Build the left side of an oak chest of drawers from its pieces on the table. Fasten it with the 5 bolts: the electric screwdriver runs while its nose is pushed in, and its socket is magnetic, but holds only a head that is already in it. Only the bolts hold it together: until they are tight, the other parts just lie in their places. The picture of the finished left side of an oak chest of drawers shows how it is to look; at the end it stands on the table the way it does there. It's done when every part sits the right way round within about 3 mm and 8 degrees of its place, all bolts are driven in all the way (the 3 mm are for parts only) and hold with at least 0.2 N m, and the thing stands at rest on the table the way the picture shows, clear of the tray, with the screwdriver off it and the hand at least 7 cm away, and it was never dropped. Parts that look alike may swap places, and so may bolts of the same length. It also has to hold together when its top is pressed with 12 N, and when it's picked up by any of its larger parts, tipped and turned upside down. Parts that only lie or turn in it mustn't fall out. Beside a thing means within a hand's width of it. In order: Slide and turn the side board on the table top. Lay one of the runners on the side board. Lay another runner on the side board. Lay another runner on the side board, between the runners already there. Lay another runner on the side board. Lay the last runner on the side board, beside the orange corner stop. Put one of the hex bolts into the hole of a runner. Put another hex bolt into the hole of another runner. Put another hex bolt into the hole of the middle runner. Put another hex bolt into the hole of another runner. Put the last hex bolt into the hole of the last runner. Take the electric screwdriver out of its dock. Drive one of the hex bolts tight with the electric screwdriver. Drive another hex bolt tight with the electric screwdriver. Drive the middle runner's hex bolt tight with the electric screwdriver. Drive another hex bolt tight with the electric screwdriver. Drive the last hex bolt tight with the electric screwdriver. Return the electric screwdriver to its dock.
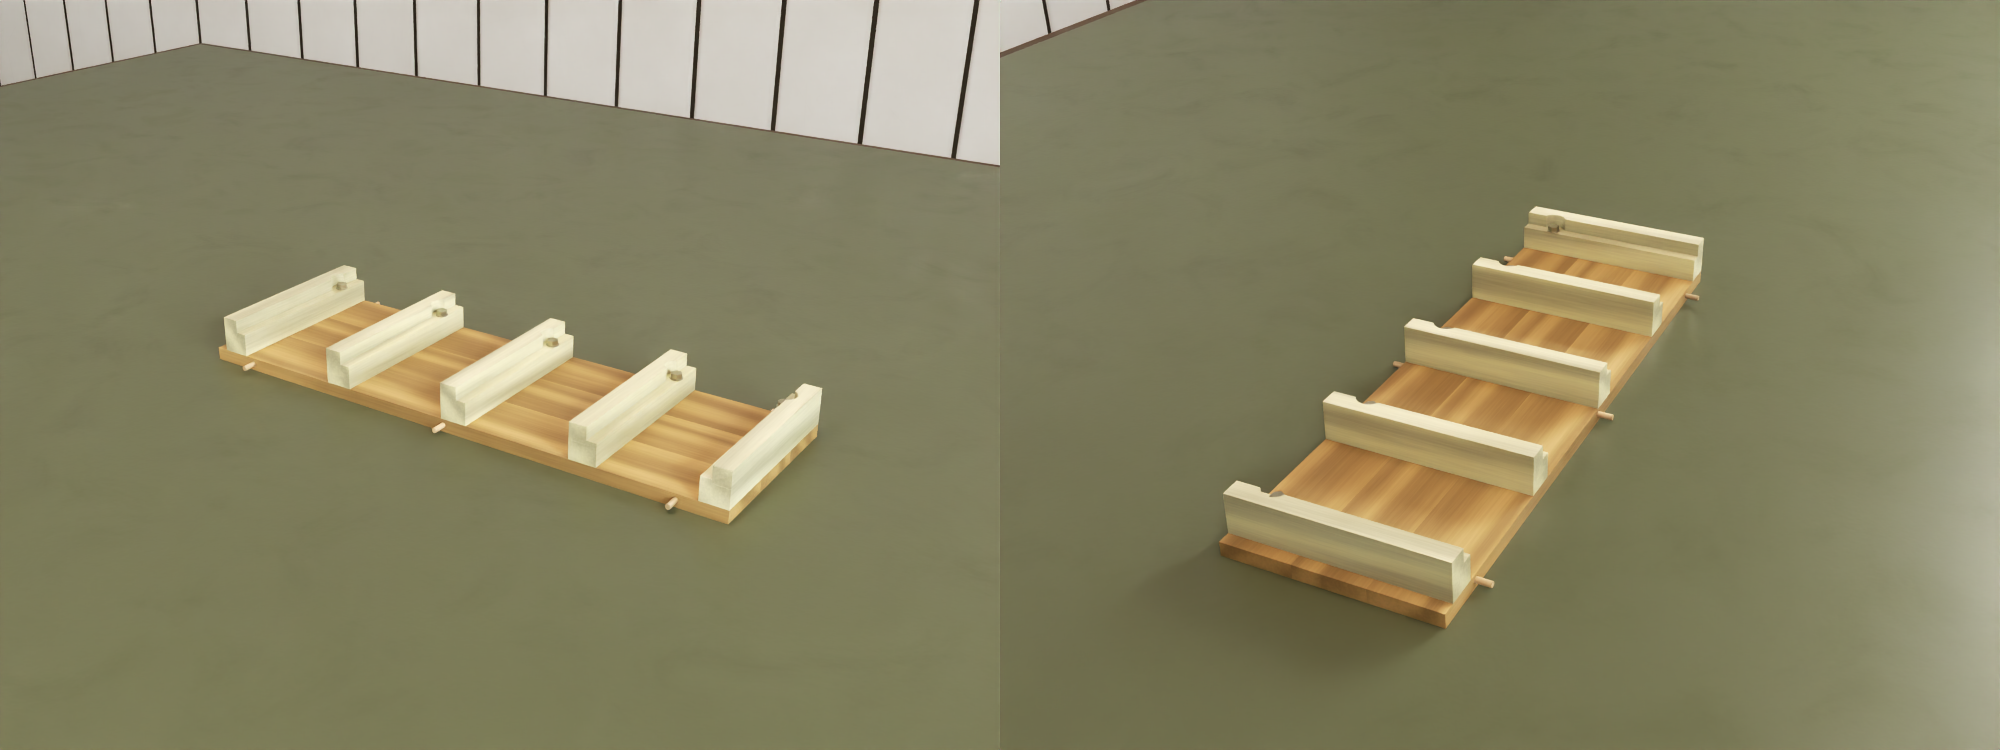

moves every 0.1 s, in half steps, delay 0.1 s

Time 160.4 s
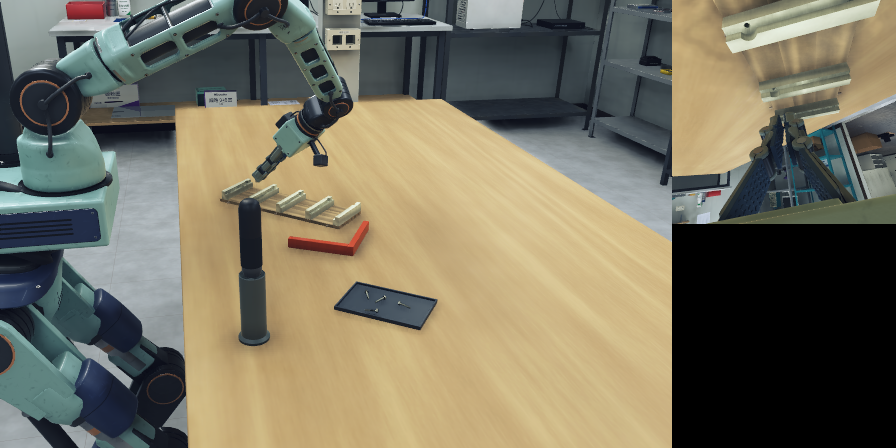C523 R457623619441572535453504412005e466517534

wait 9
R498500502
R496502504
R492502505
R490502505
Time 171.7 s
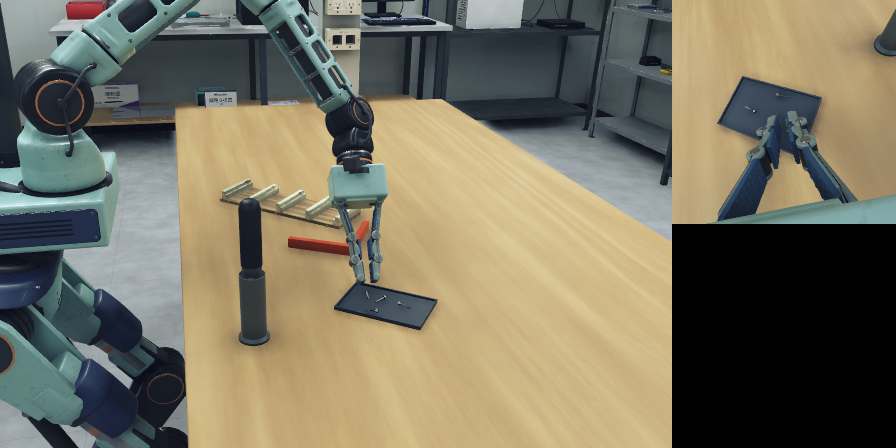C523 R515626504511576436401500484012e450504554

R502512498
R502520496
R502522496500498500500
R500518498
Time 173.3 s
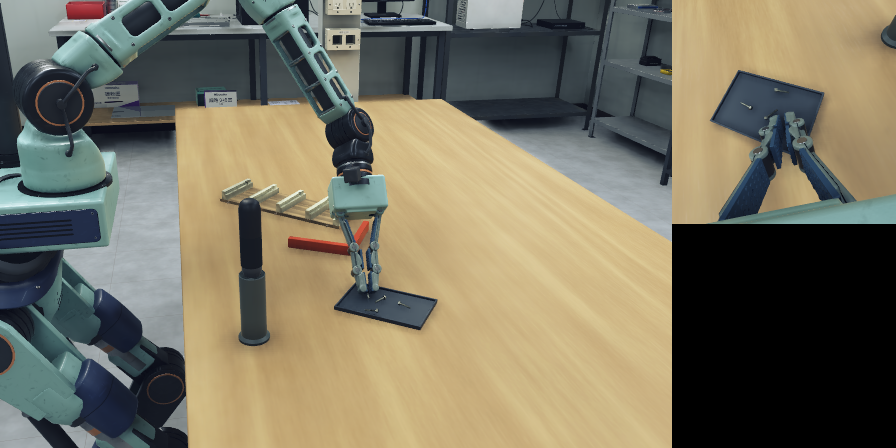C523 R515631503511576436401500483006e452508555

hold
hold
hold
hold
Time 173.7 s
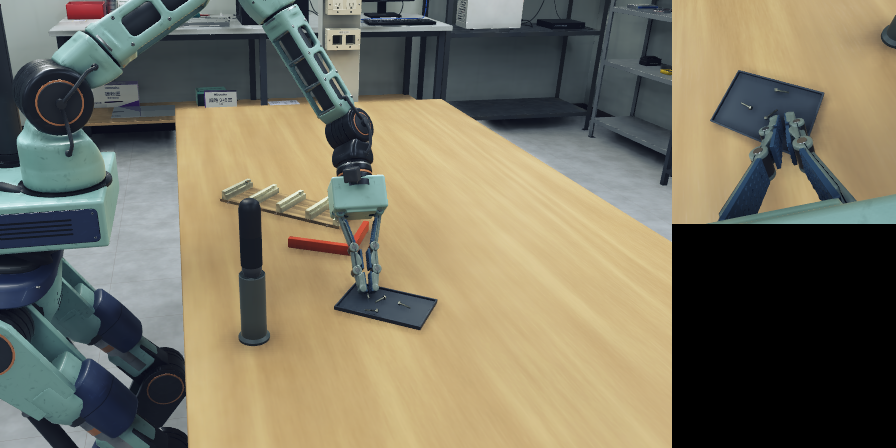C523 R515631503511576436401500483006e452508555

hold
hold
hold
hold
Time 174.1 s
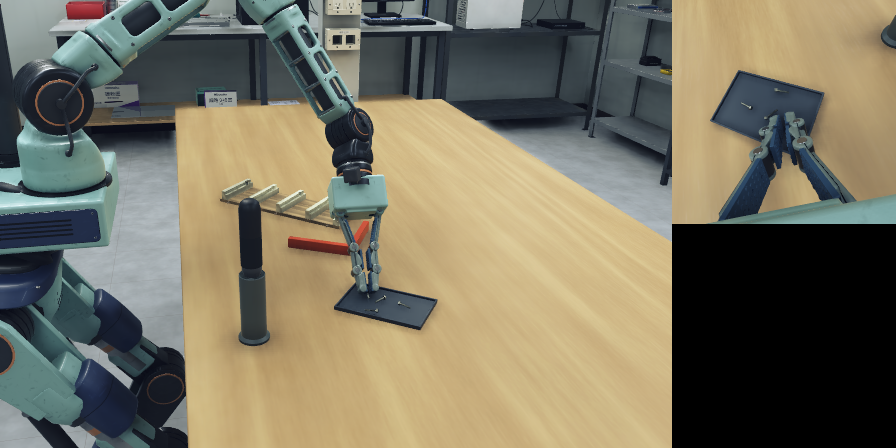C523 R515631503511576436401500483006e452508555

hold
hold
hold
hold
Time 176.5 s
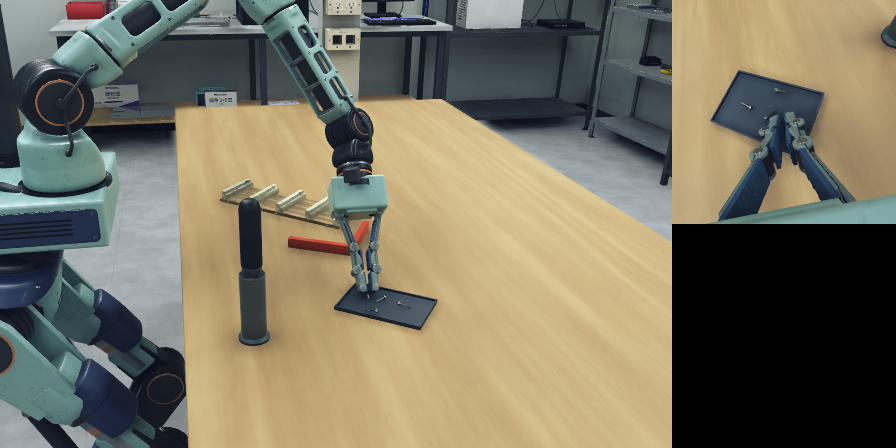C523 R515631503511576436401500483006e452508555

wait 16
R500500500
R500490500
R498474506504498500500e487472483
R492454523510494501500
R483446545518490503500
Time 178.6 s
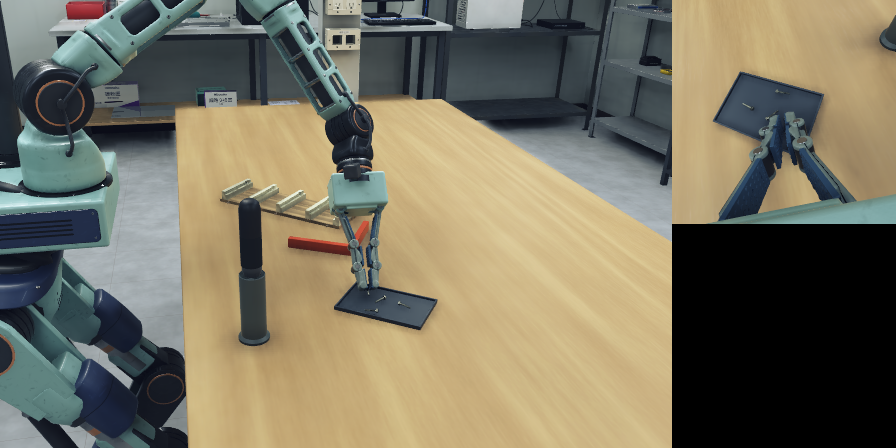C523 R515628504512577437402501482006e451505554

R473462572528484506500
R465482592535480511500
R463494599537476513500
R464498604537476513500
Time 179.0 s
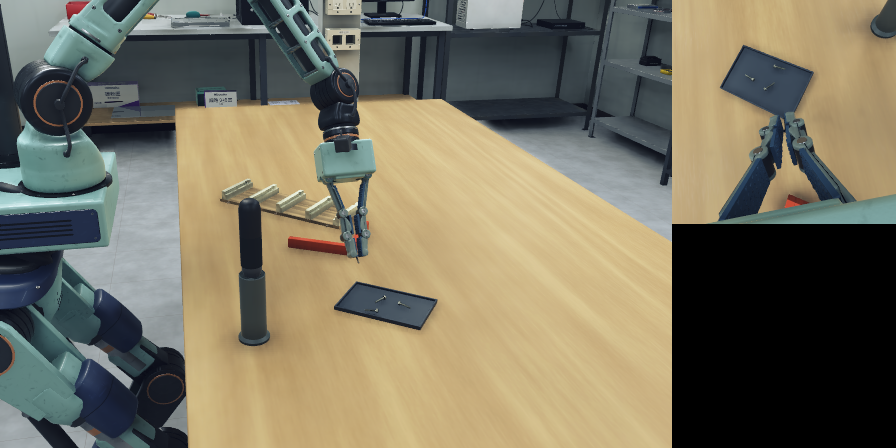C523 R509620519515588455404501471006e441491545

R462498603537476517500
R460498603539476519500
R462498603539476519500e506490440
R462498603537476521500
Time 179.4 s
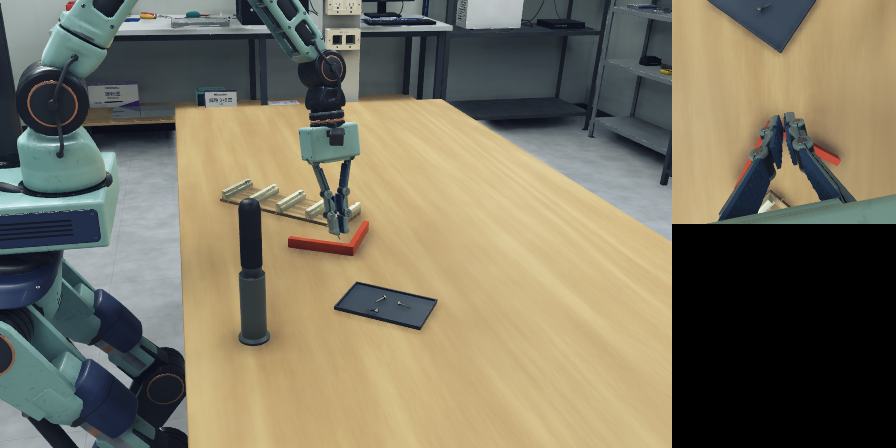C523 R501619541510598483411501454006e437484535

R464496604534476523500
R462496601534474525500
R460498601534474527500
R459498599534476527500
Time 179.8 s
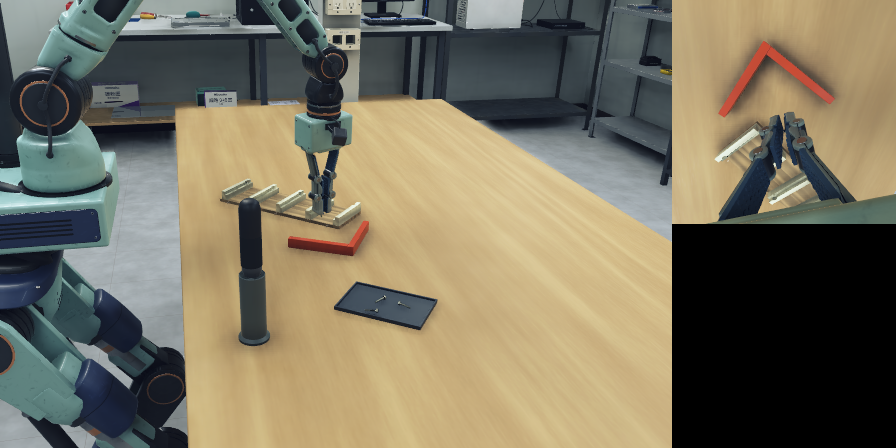C523 R492618563495600508421501438006e441486526

R459498599532476528500e554548474
R461498599530474530500
R460496601530474530500
R459494599528476530500
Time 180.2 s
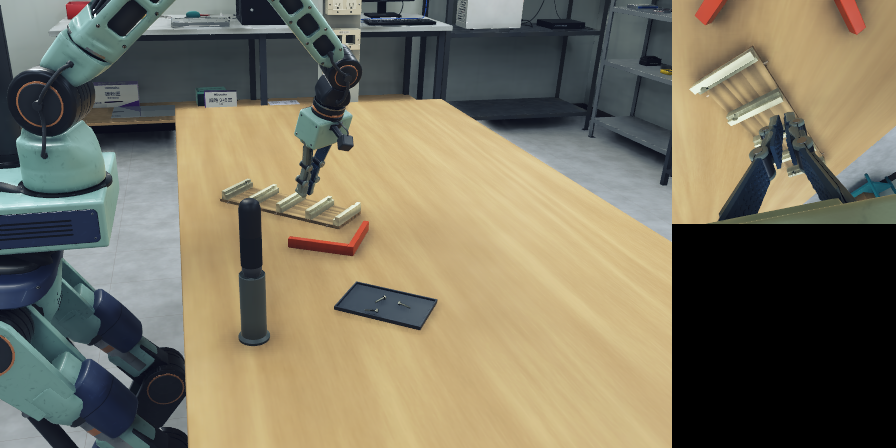C523 R483617585472592527434502425006e452495522

R463496592524478530500
R468504582520480528500
R475520562516484521500
R483530543511490515500
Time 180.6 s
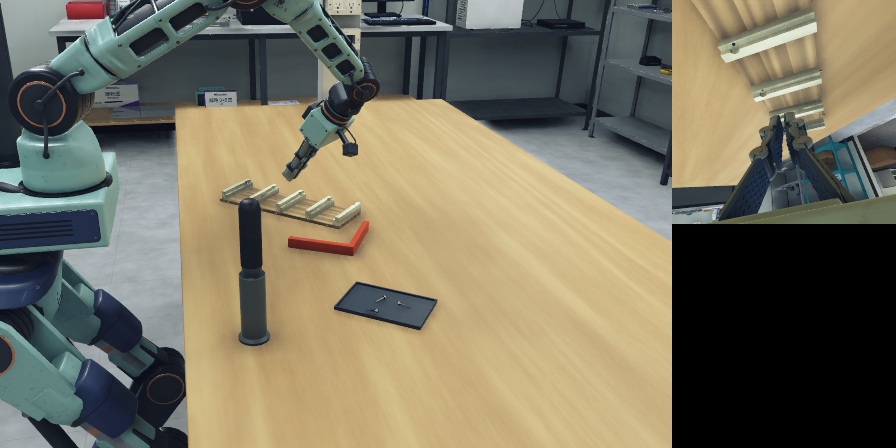C523 R475616605448578534448503415006e464511527

R494532522506496506500
R501528508
hold
hold
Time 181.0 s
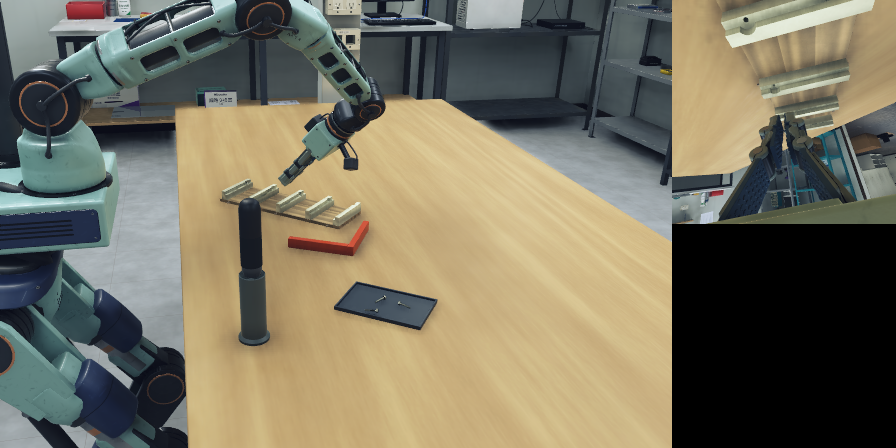C523 R473622611441572535452504412006e468521531

hold
hold
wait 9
R498502500
R496502502
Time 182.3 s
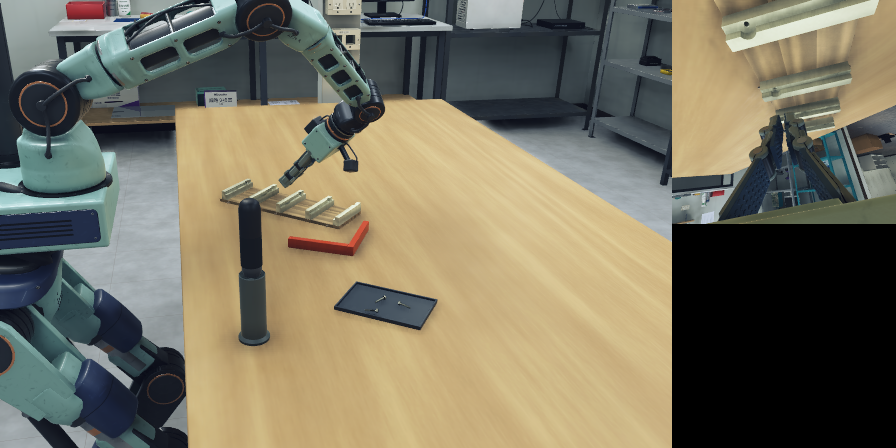C523 R473622611441573536452504412006e468521531

R492502503
R492504505
R492504505
R492504505
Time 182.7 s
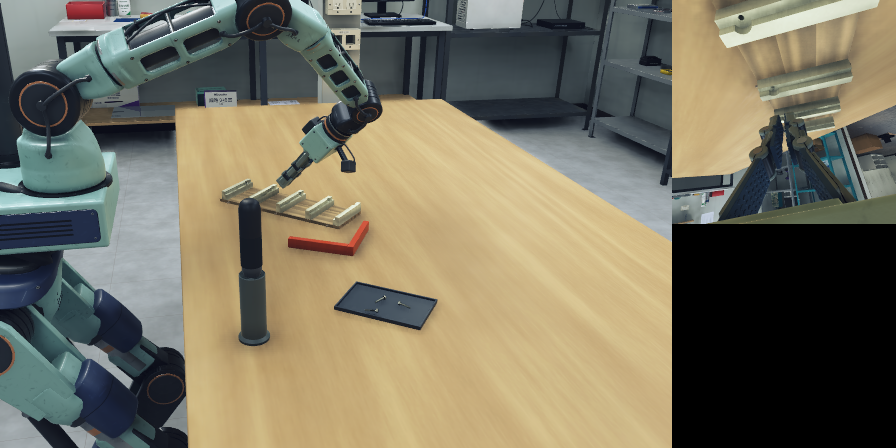C523 R472623611441573536452504412006e468521531

R492502505
R492502505
R490502505
R492504505
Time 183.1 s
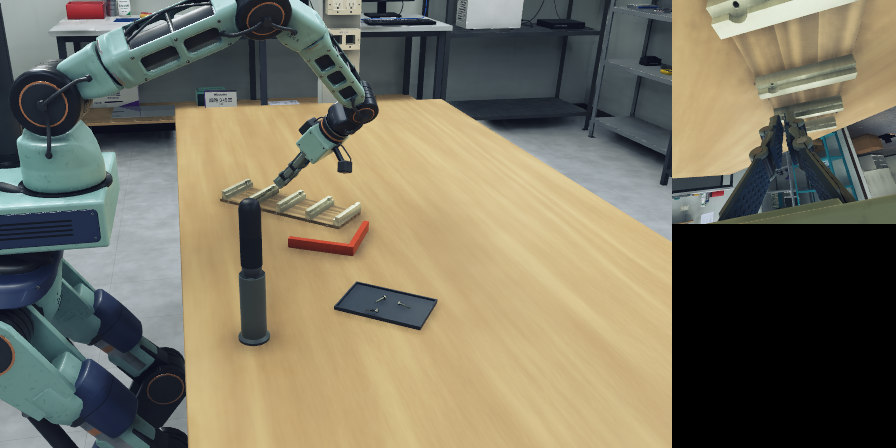C523 R470624613441573536452504412006e468521531

R494504504e504508496
R496504502
R498504502
R498504502
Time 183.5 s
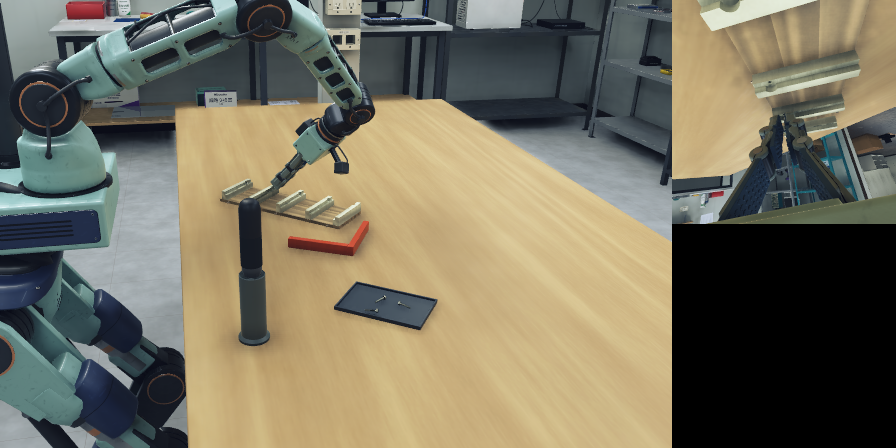C523 R468625613441573535452504412006e468521531

R498506500
R500506500
hold
R502502500
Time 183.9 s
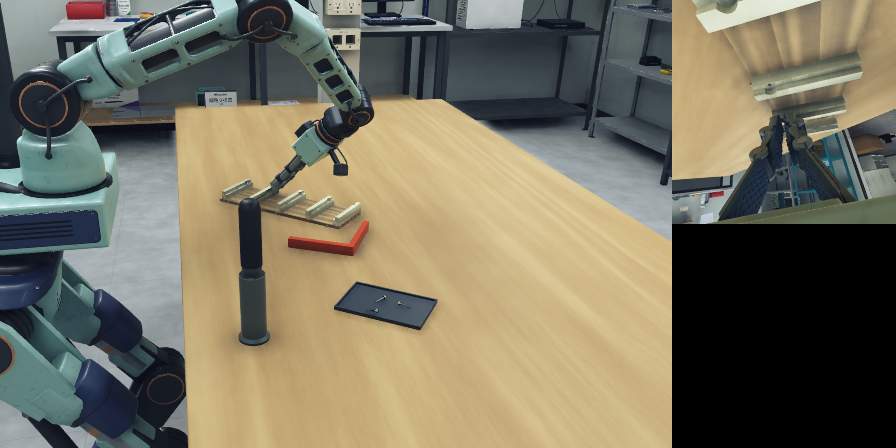C523 R468626614441573536452504412006e469522531

R502504498
R500506500
R500508500
R500506500
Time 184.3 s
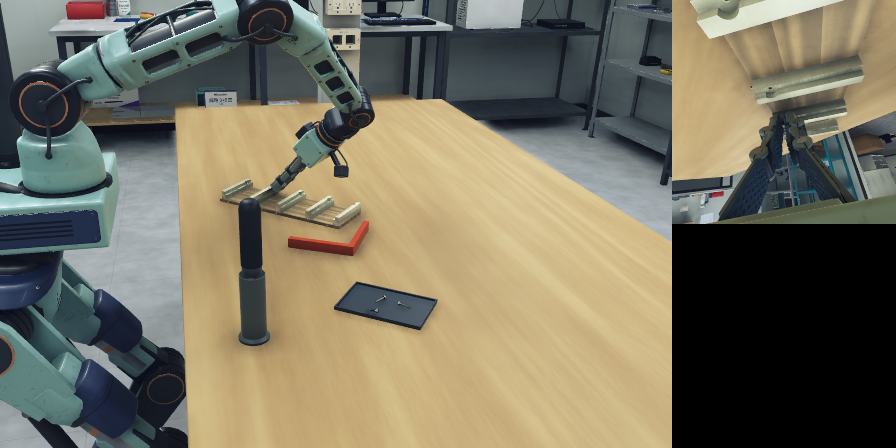C523 R468627614441573536452504412006e469523531

R502506500
hold
hold
hold
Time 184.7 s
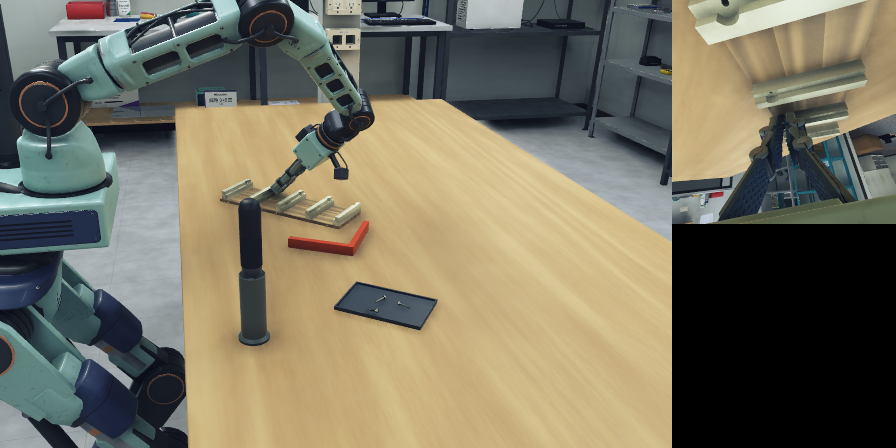C523 R468628614441573535452504412006e469524532

hold
hold
hold
hold
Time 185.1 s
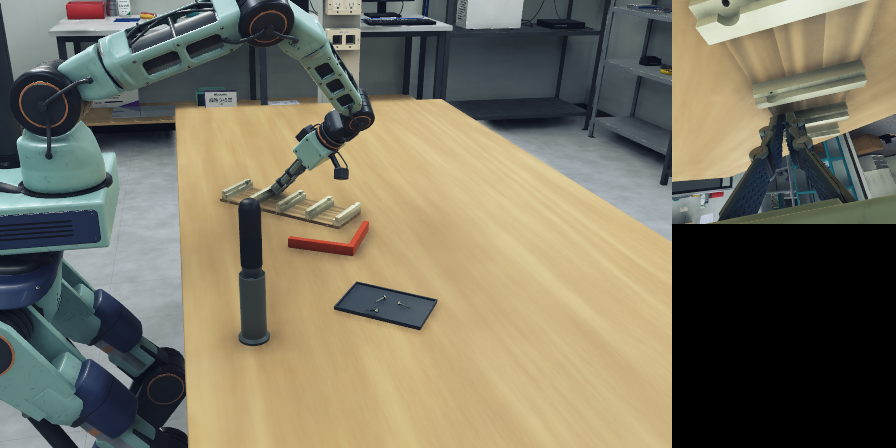C523 R468628614441573535452504412006e469523532

hold
hold
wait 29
R500500500500500500506
hold
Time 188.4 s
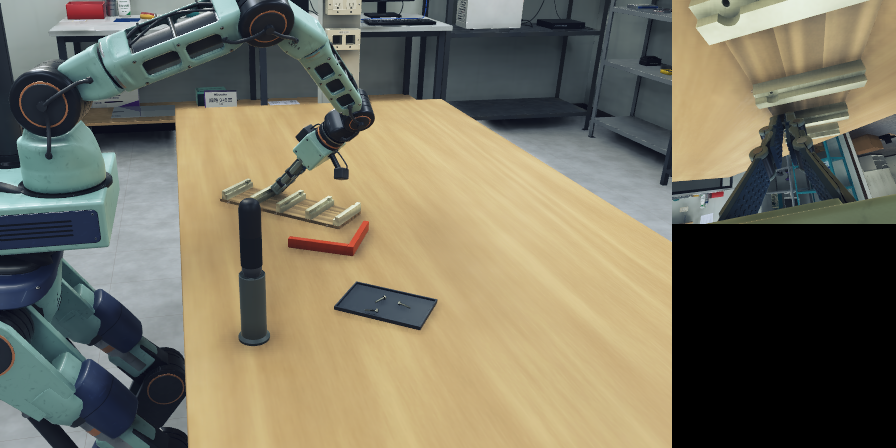C523 R468628614441573535452504412006e469523532

hold
hold
hold
R500492500
R500478498
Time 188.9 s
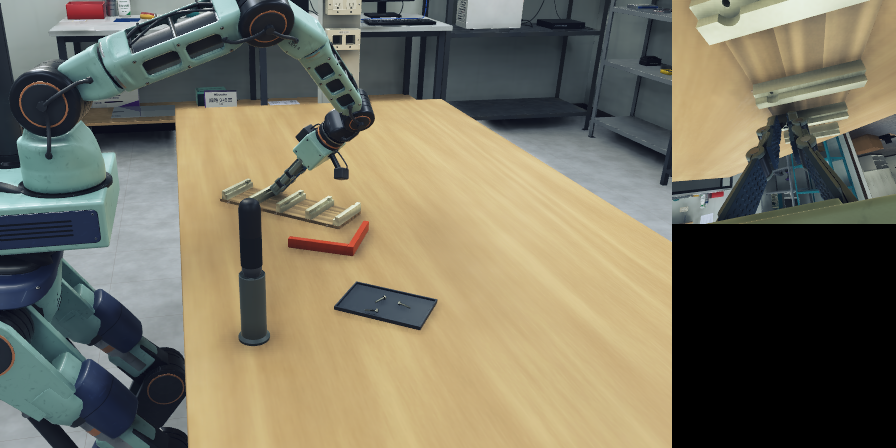C523 R468628614441573536452504412012e469523532

R507462486498506498500
R516452469495516492500
R528460444489528485500
R536480424483538481500
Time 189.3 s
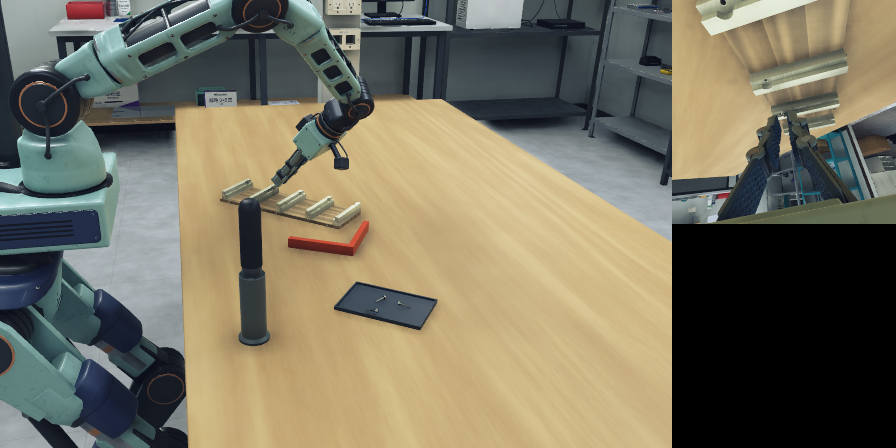C523 R470620610446575537447504415012e466515528

R543494413479546480500
R545500407477546480500
R549502403473548482500
R547502403471548484500
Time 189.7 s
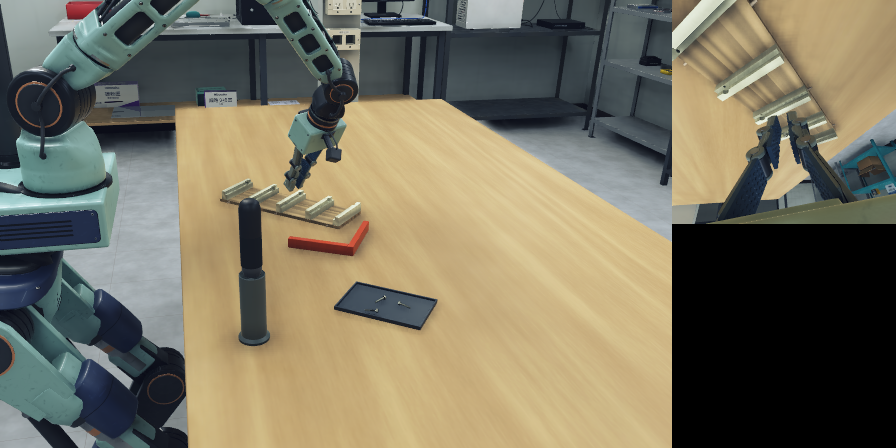C523 R479618592470587540423503436012e454497519

R547502403469548486500
R545500405469546488500
R545498405467546489500e466472532
R545498403466546493500
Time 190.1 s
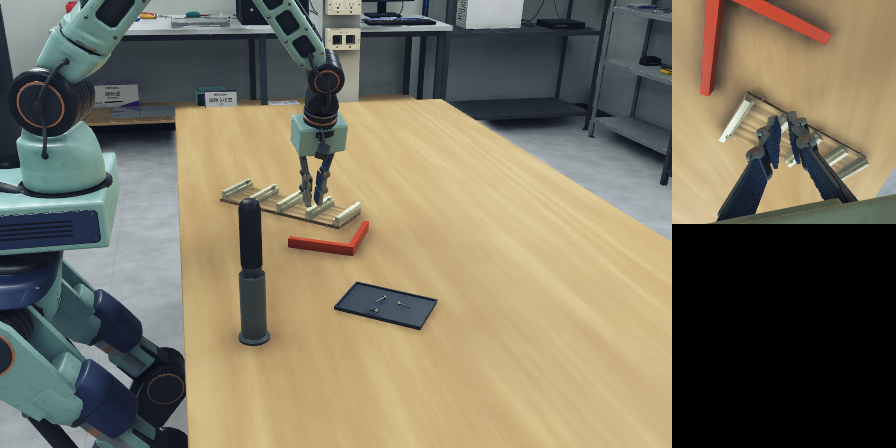C523 R490619571493596526405502468012e443487522

R545498401466548497500
R543498401466548499500
R543500401466546501500
R545502401466546505500
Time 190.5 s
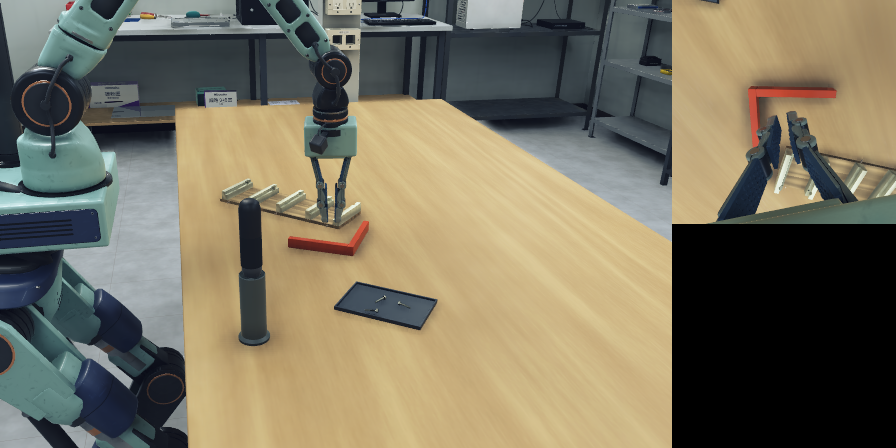C523 R500618549501600504400501503012e439485529

R547502401465548509500
R545502401465548511500
R543502401467546514500
R543502403471546516500e566576503
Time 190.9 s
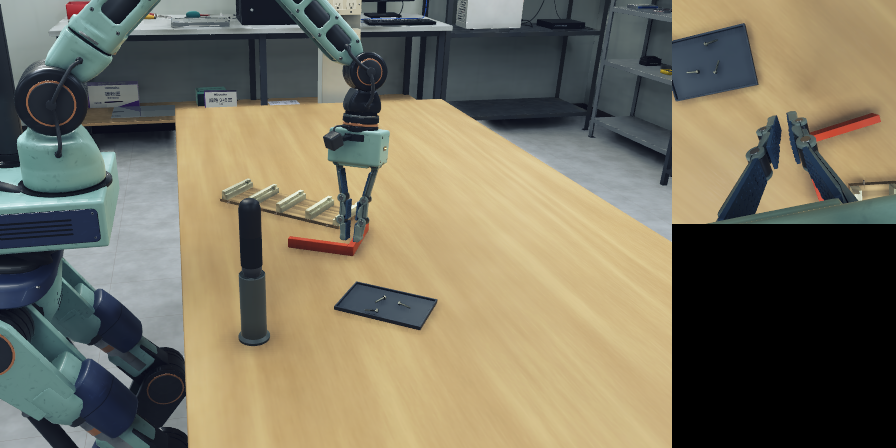C523 R510618527492598480408500539012e447493537

R543500405473546518500
R539500413477542518500
R532510426481536517500
R527524438485528515500
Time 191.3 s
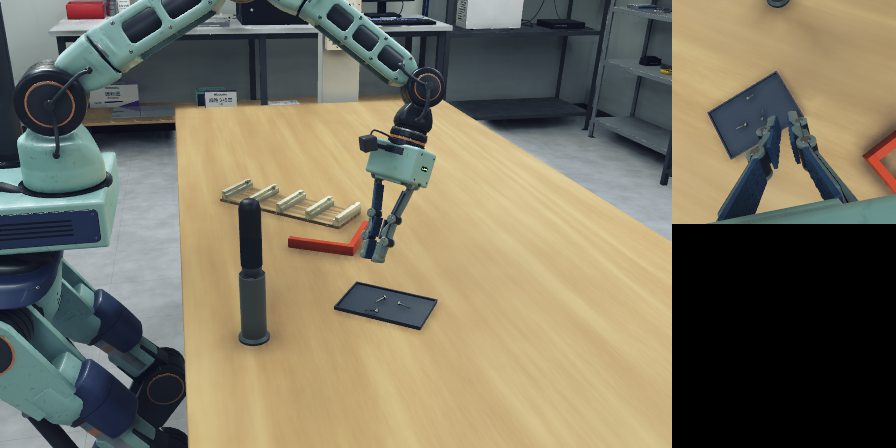C523 R519618507470590468426499568012e463512535

R517530461489518509500
R505530484
R500520498
hold
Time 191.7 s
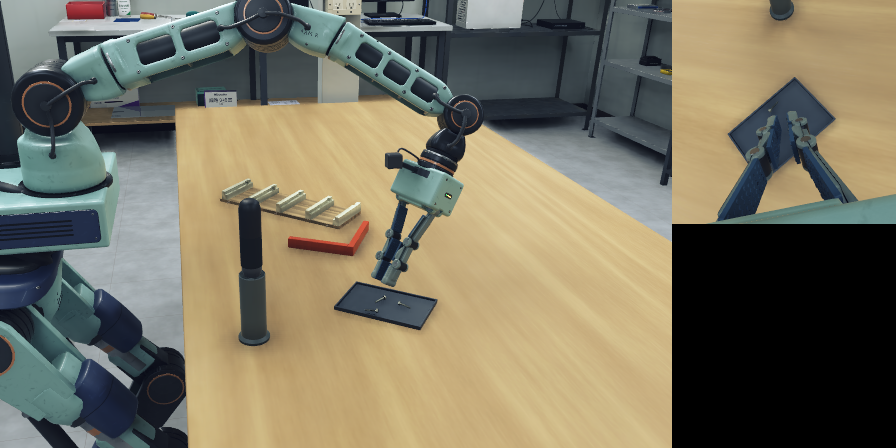C523 R523623498459585467437500578012e471528530

R502502502500500500500
hold
hold
hold
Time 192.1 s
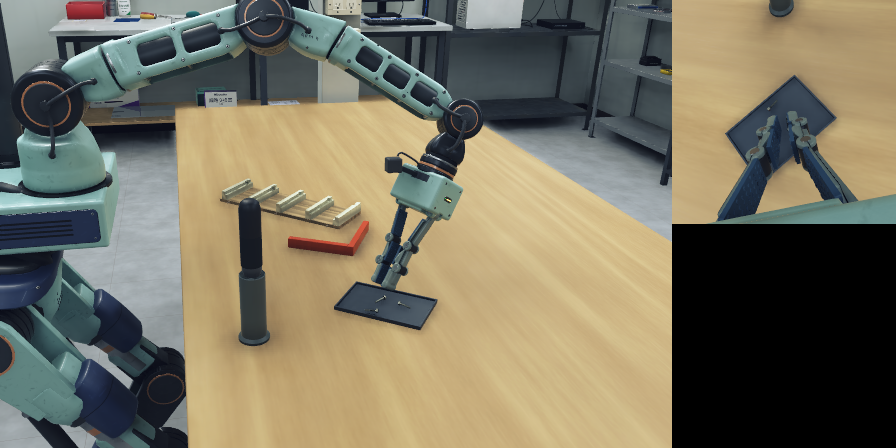C523 R523625498459585467437500578012e471529530

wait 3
R500502500
R498512498500498500500
R496522498500496500500
R496526500500496500500
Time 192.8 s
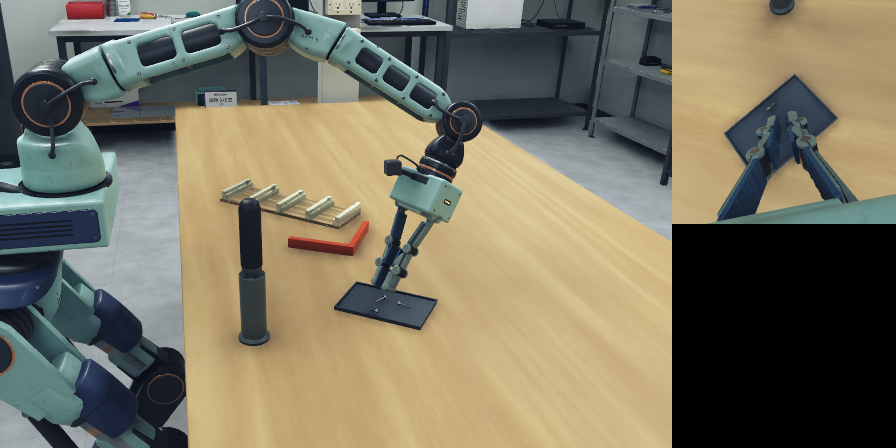C523 R523626497459585466436500577012e471529530

R498524502
R498516502
R500508502
R500504500
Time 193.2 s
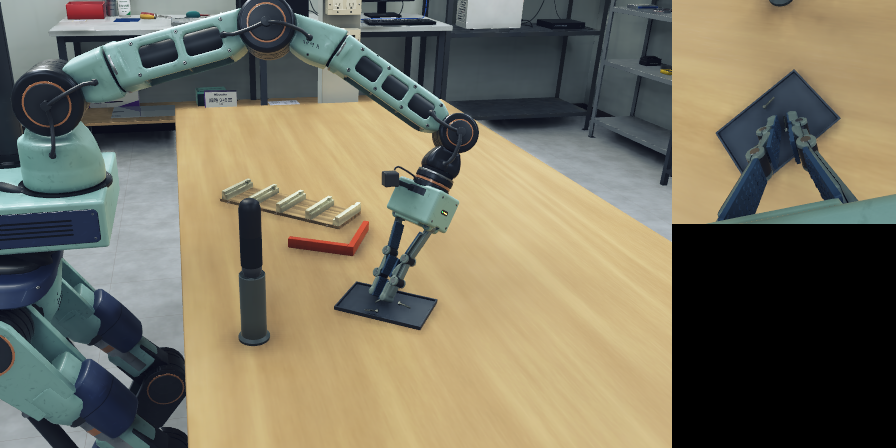C523 R522631498459585466435500576012e472531531

hold
R500504500500500500494
R500504500500500500494
R500504500500500500494
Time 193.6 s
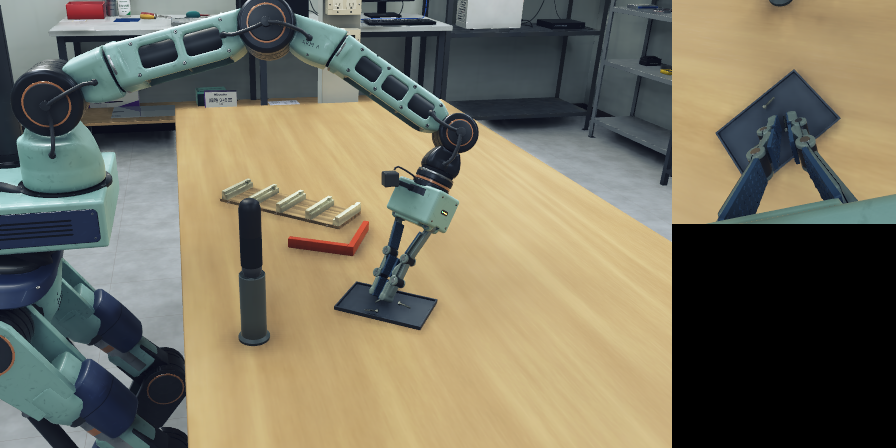C523 R522631498459585466435500576007e472531531

R502498500
hold
hold
R498504500
hold
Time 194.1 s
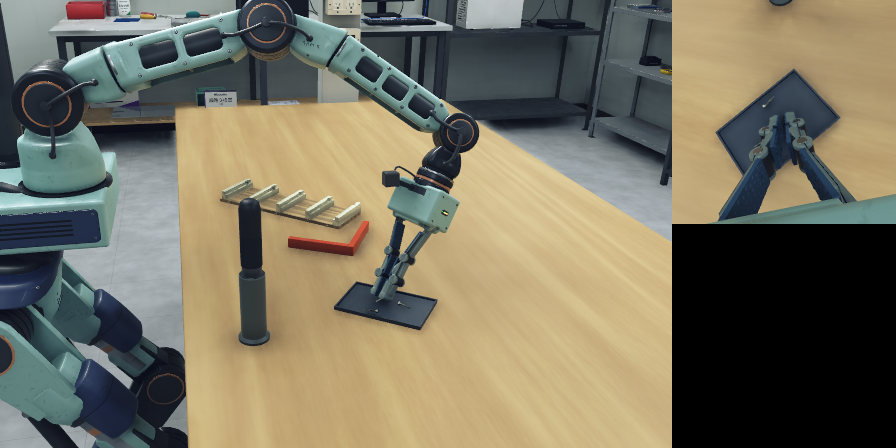C523 R523631498459585466435500576006e472531531

R500502500
hold
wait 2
R500496500
R498484500
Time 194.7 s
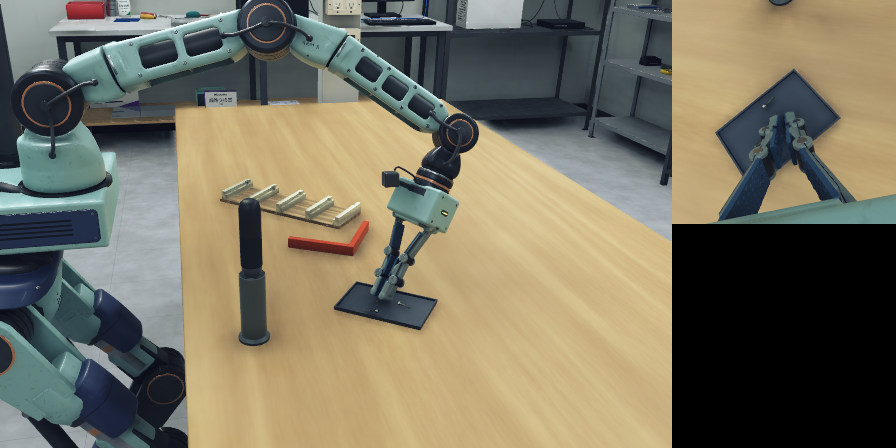C523 R522631498459585466435500576006e472531531

R495466510502494496500
R494450526507486492500
R491452545513476487500
R485468565519466483500
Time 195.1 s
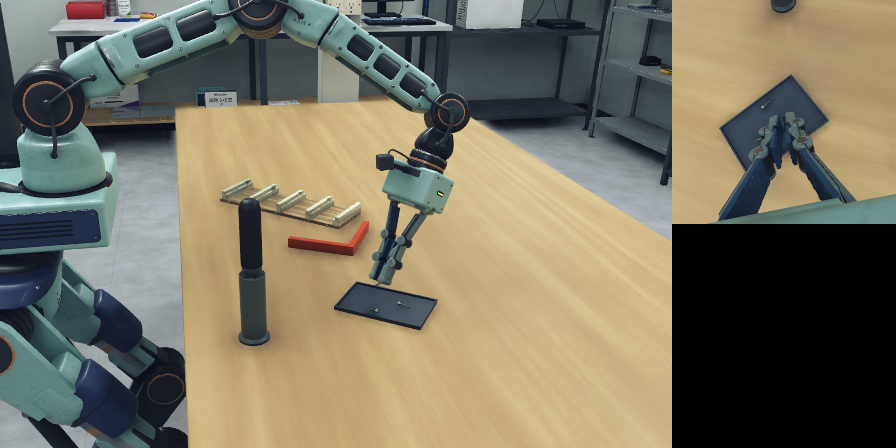C523 R522623502465587466430500572006e468522533

R478482581526456480500e431392507
R475492592532450478500
R472494600538446481500
R468496606539444485500
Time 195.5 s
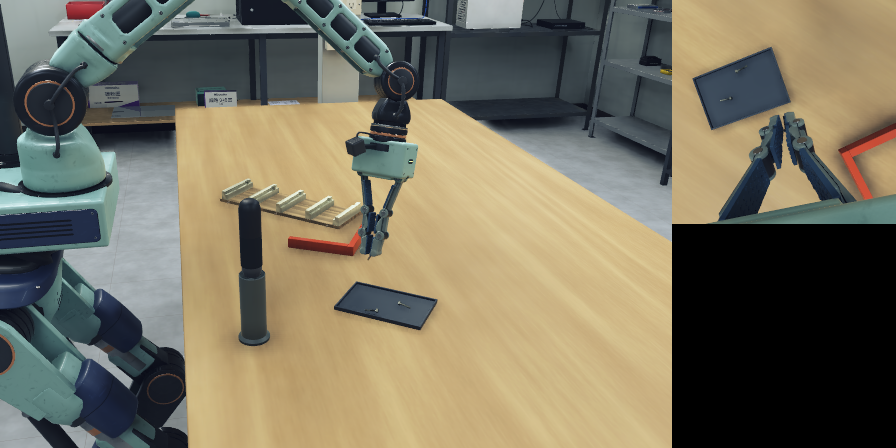C523 R516619520490597478410501543006e454500535

R468498604541446489500
R470498608543444493500
R472496606544444499500
R472496606544444503500
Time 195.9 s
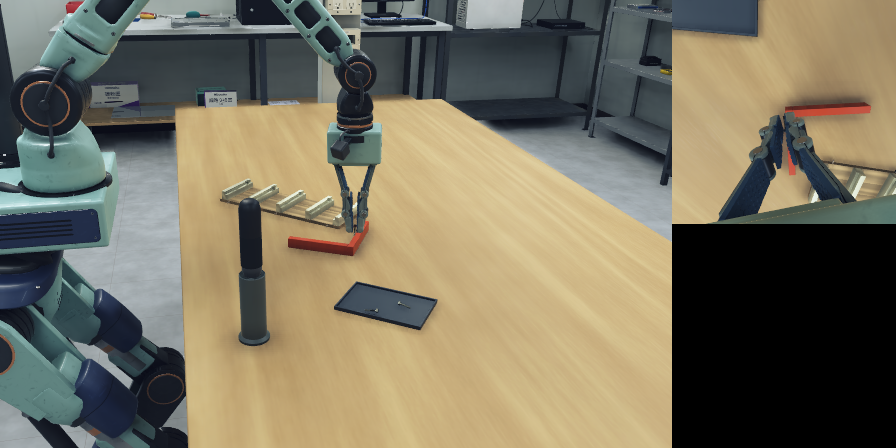C523 R509618544502600506400502502006e445488527

R472498606546444507500e531526432
R470498606543444511500
R472498604543444515500
R470498604543444521500
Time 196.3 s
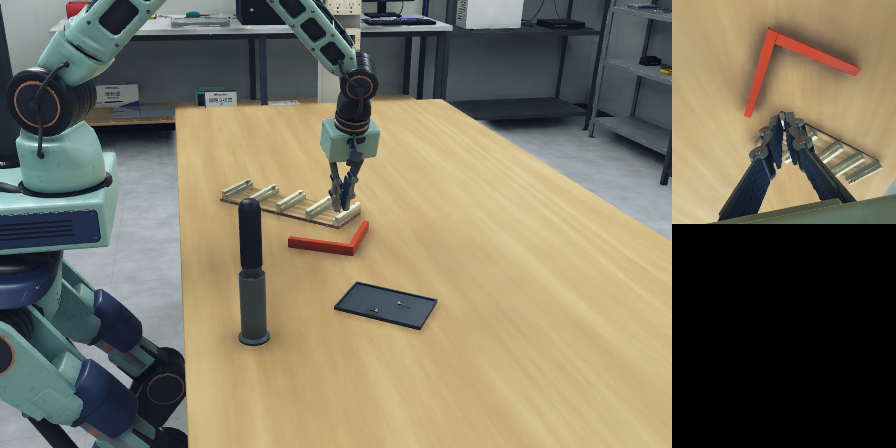C523 R502617567487593534408502460006e450492515

R468498602540444525500
R468500600536446527500
R471502592530450526500
R476502578524456526500
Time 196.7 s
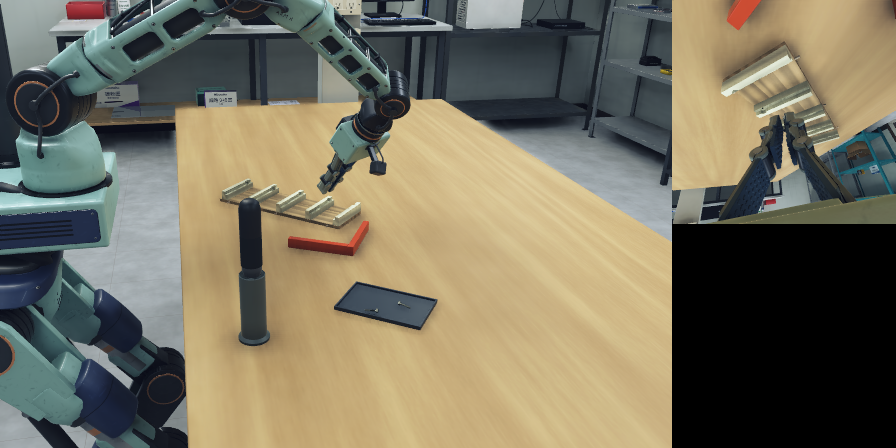C523 R495616589454576546432503427006e464511515

R481510561516466521500
R487524543511476517500
R492532527507484511500
R497532510504492504500
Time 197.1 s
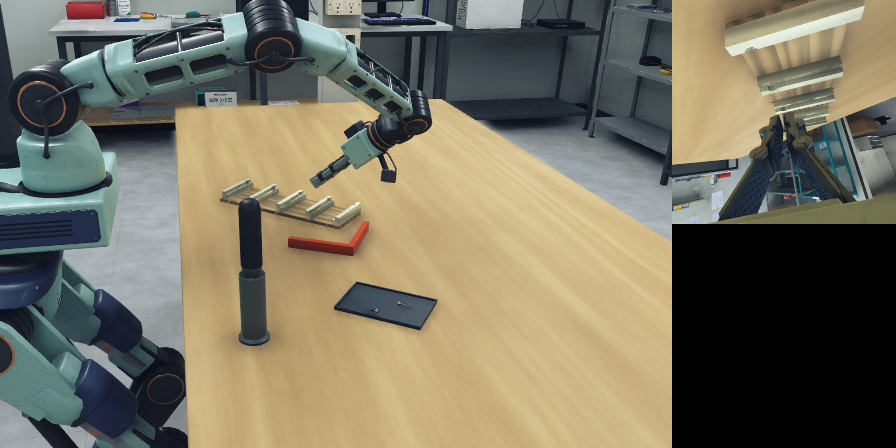C523 R491620601434563540451503413006e473533527

R498522502502498502500
R498512500
hold
hold
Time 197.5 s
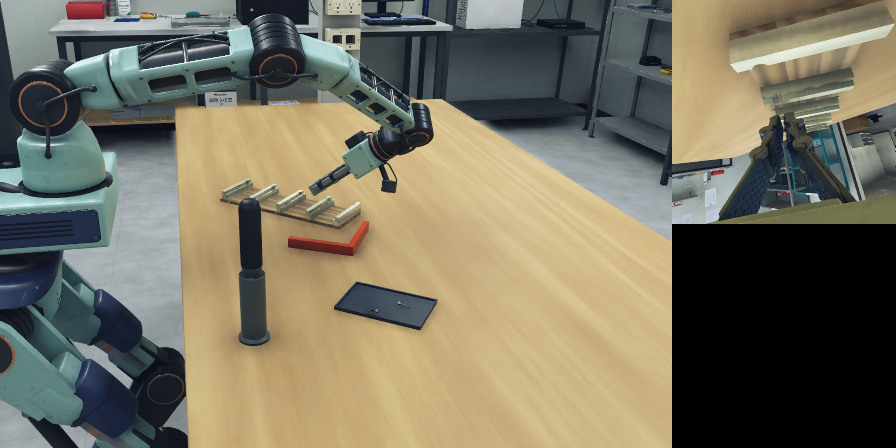C523 R491624602432562539453504412006e474540530

hold
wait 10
R498502502
R494502502
R490502503
